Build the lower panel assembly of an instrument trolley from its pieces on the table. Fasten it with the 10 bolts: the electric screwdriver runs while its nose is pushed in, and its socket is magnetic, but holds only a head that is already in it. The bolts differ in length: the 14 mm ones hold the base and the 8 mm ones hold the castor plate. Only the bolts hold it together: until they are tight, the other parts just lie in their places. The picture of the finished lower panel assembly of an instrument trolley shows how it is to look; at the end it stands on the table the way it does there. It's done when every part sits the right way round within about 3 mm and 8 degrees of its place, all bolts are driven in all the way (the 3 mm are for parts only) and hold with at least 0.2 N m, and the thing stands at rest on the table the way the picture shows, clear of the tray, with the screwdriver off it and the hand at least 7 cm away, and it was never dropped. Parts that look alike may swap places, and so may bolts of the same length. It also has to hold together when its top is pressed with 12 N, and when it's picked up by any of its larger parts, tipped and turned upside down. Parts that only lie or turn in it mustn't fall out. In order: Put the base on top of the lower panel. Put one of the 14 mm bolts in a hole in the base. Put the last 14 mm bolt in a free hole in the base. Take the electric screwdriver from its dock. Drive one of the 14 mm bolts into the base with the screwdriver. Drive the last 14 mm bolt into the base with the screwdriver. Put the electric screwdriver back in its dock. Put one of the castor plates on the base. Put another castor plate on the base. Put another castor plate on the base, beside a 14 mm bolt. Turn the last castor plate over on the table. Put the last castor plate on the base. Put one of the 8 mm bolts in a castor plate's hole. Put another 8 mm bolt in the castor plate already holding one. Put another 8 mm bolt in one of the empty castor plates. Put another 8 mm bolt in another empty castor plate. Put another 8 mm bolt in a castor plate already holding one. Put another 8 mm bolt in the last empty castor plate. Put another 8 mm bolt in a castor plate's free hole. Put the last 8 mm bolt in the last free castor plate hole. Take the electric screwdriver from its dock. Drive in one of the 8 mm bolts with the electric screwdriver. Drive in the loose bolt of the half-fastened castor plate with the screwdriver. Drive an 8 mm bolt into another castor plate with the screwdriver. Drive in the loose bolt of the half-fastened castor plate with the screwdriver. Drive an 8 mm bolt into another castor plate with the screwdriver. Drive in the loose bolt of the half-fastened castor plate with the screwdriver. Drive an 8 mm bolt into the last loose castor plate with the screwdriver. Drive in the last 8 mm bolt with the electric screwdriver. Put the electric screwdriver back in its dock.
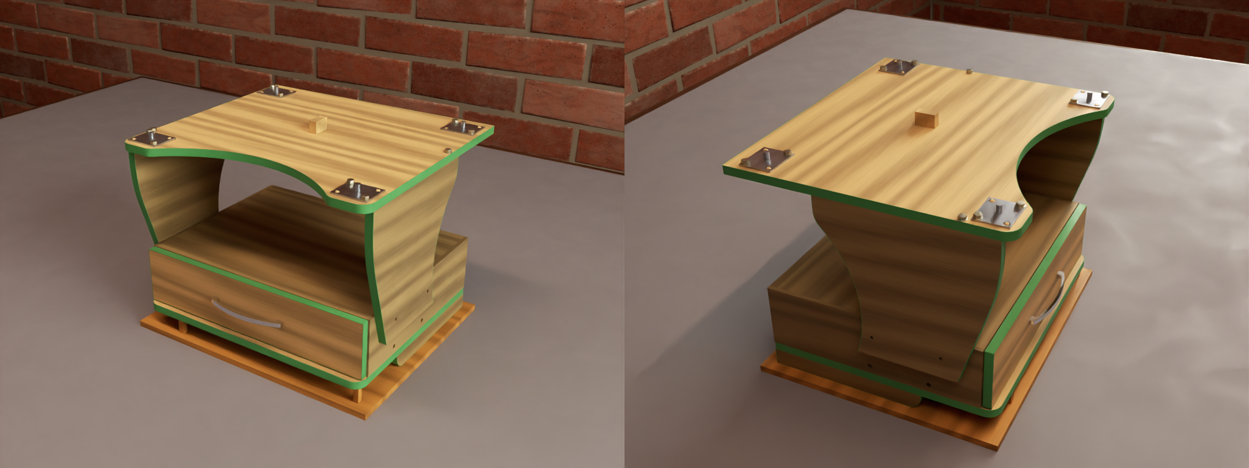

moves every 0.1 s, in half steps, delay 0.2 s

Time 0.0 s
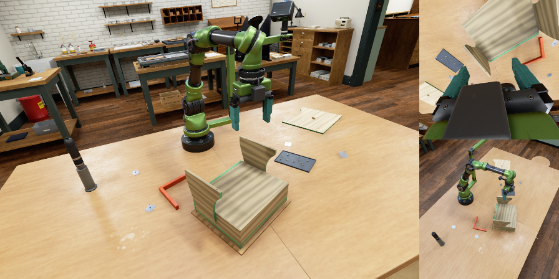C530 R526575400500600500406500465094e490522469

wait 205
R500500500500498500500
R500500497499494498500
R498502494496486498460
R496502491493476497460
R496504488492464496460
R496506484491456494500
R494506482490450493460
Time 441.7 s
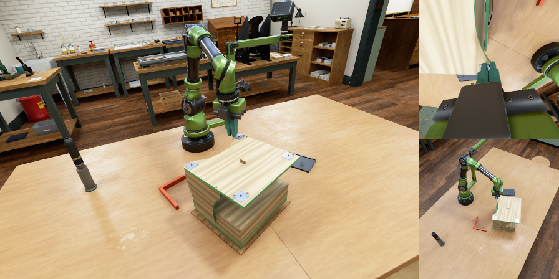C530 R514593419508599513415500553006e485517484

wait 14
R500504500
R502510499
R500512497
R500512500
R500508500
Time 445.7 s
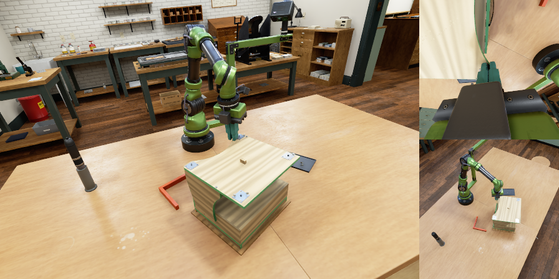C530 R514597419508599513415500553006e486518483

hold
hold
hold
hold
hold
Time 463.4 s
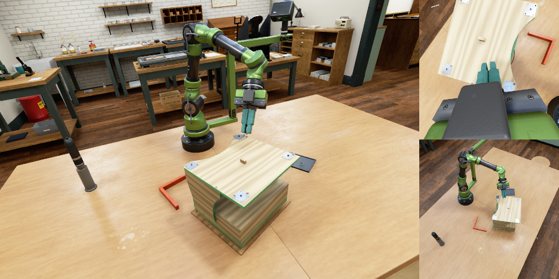C530 R518584401474579445409499542006e485516490

R405508450481520511500
R410512454482520513500
R415512457482520513500
R429512462485516510500
R447512471490512507500
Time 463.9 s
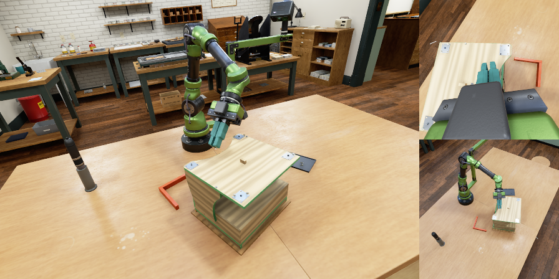C530 R492586387455565439419500558006e488517486

R468512483494508505500
R485512493
R494510499
R498508501
hold
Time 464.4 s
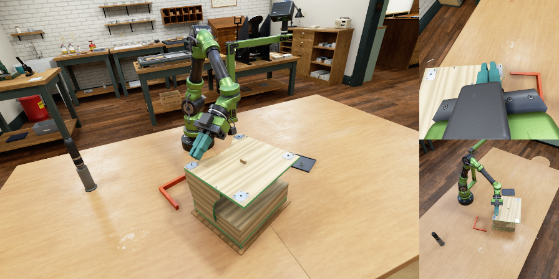C530 R482589382447558438424500565006e492519483

hold
hold
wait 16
R500502500
R500506500
R503510500
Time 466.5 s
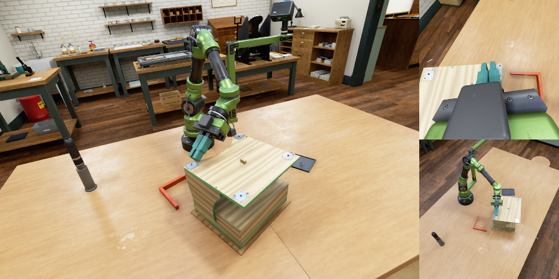C530 R482590382447559438424500565006e492519482

R503510500
R500510500
R500508500
hold
R500502500
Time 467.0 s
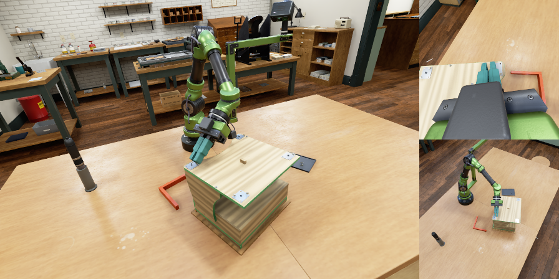C530 R482593382447558438424500565006e493519482

R500502500
hold
R500502500
R500504500
hold
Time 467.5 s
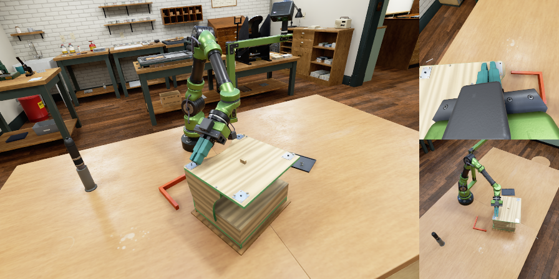C530 R482593382447558438424500565006e494519481

R501504502
hold
hold
R500506503
hold
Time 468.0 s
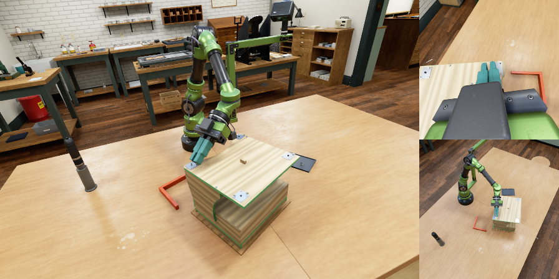C530 R482593382447558438424500565006e494519481

hold
R498506501
hold
R500506500
R501506502
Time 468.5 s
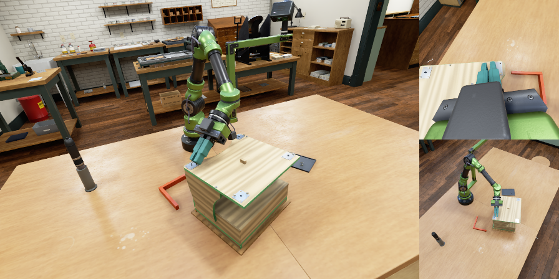C530 R482593382447558438424500565006e494519482

R500506503
hold
R500508503
hold
hold
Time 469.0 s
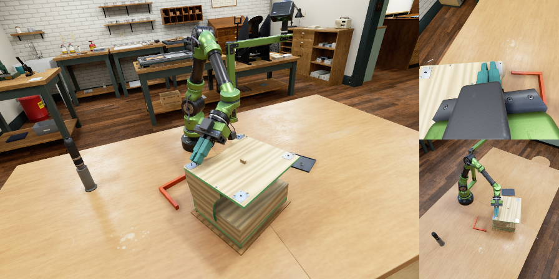C530 R482593382447558438424500565006e494519482

hold
hold
hold
hold
hold
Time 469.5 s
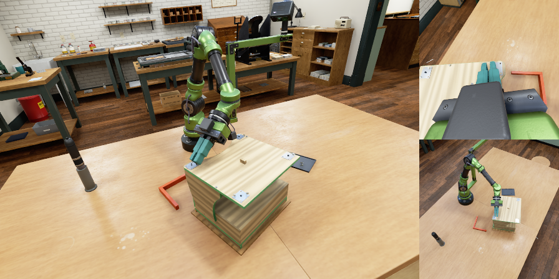C530 R482593382447558438424500565006e494519482

R500506503
hold
R500506500
hold
R501504502
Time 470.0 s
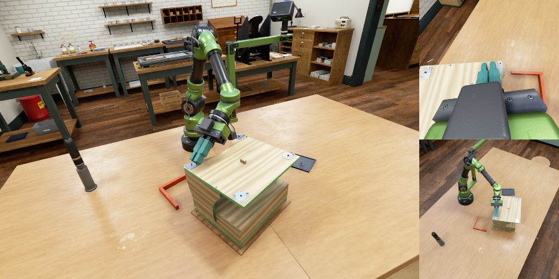C530 R482593382447558438424500565006e494519482

hold
hold
R501504504
hold
R498504504
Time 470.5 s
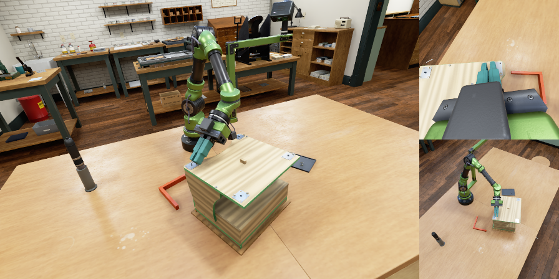C530 R482593382447558438424500565006e494519482

R497502500
hold
R496500498
hold
R498500497
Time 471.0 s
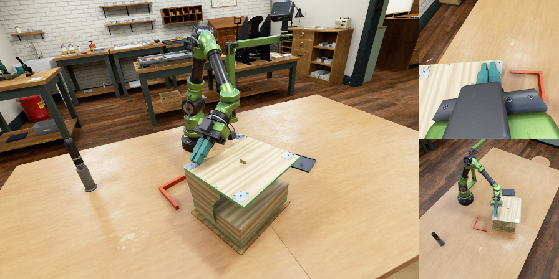C530 R482593382448559438424500565006e493519482

hold
R499500496
hold
R500500497
hold
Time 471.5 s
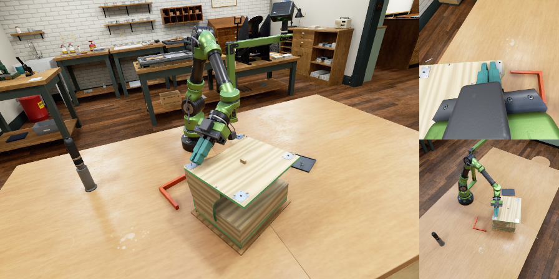C530 R482593382447559439424500565006e494519481

R502500499
hold
R500502500
hold
hold
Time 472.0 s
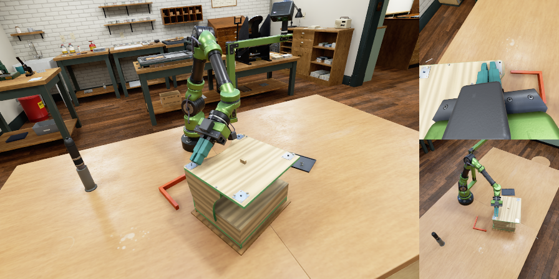C530 R482594382447559438424500565006e494519481

hold
hold
hold
hold
hold
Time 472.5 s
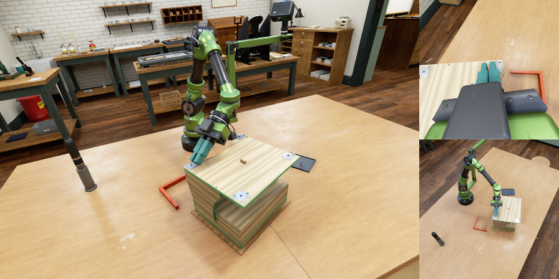C530 R482594382447559438424500565006e494519481

hold
R500500500500500500514
R500500500500500500506
hold
hold
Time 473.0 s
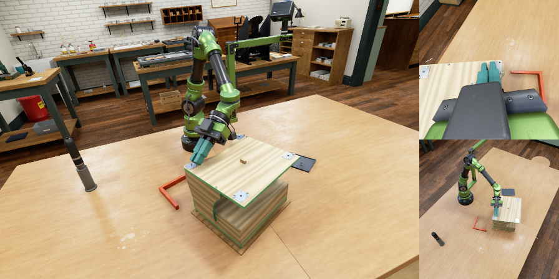C530 R482594382447559438424500565008e494519481

hold
hold
hold
hold
hold
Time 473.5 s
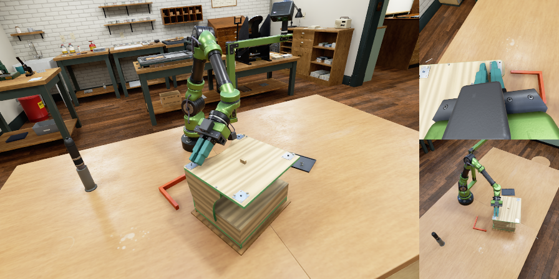C530 R482594382447559438424500565012e494519481

hold
hold
hold
hold
hold
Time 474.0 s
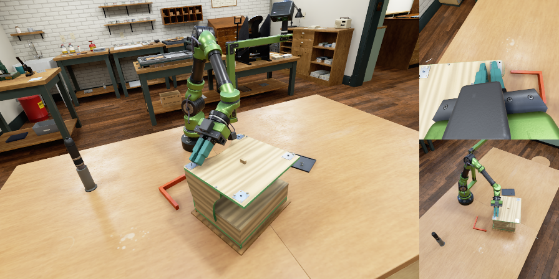C530 R482594382447559438424500565012e494519481

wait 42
R500496500
R503488500
R505478504
R513468508503502498500
R527456513505504497500
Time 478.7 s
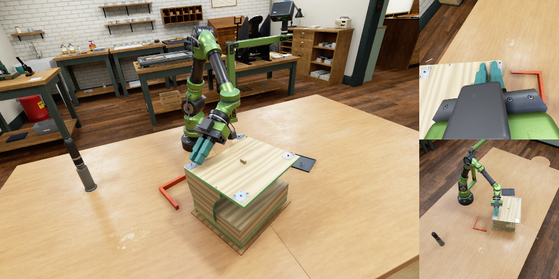C530 R482592382447559438424500565012e492519482

R545450522507504493500
R565450532509504491500
R577458538510506490500
R584470541511506492500
R588486543511506492500
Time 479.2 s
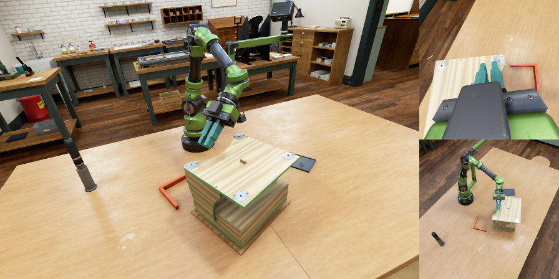C530 R494580389449565444426500567012e489517486

R591500545510506490500
R590510546510506490500
R587518546510506490500
R587528546511506487500
R586534544511508487500
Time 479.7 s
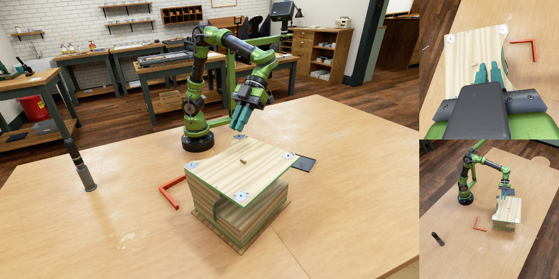C530 R518578401452575454430500571012e498520486

R586538544510506490500
R587540546510506490500
R584546545509506489500e539522486
R583552544509506489500
R580558539509506489500
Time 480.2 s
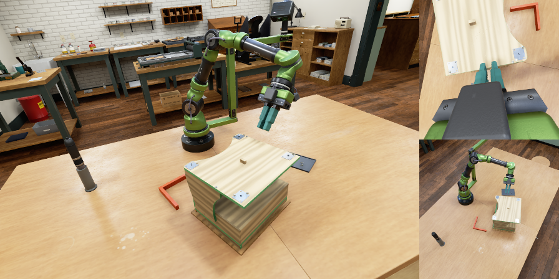C530 R542588413458583464435499576012e510525483

R577560538511506487500
R573564536510506486500
R571570533508506487500
R568574533509504489500
R562578532509506489500
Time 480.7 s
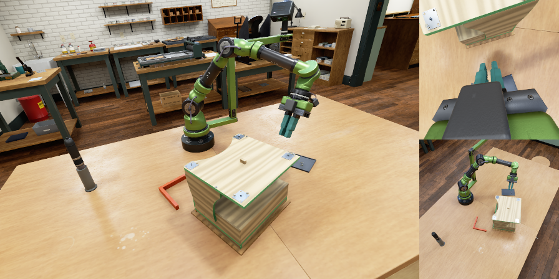C530 R563604424466590474439500579012e522534480

R557582528508506487500
R554584523508506487500
R545580522508504487500
R534574520506504491500
R522558514504502492500
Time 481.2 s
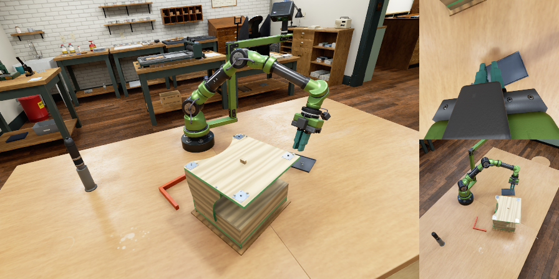C530 R579626432474595483444499583012e532545477

R512540506
R504524502500502497500
R501514502
hold
hold
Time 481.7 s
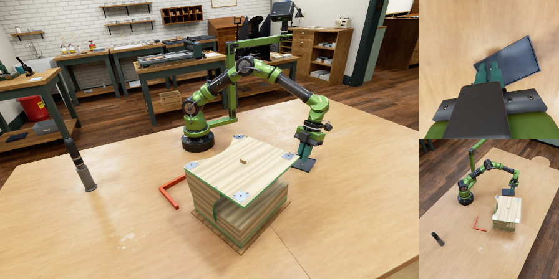C530 R583638434478597486446500584012e535549476

hold
R500500500
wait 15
R500502500
R500506500
R500514500
R500518500
R500520500500502500500
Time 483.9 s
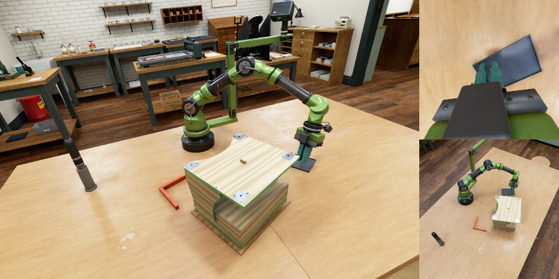C530 R583640434478597486446500584012e535550476

R498520501
R500516500
R500510500
R500506500
R500506500
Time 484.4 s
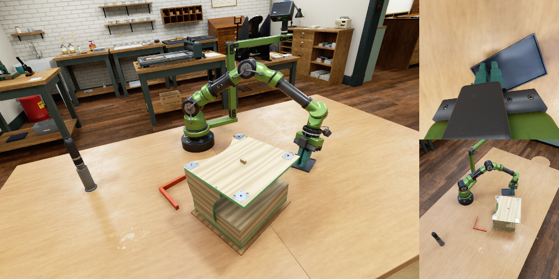C530 R583645434478597486446500584012e536552475

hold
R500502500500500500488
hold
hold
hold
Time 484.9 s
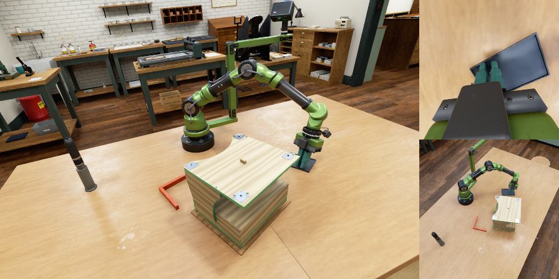C530 R583645434478597486446500584012e536552475

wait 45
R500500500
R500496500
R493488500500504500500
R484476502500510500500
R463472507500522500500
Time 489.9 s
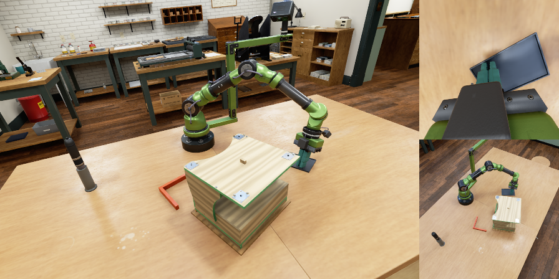C530 R583645434478597486447500585006e536551475

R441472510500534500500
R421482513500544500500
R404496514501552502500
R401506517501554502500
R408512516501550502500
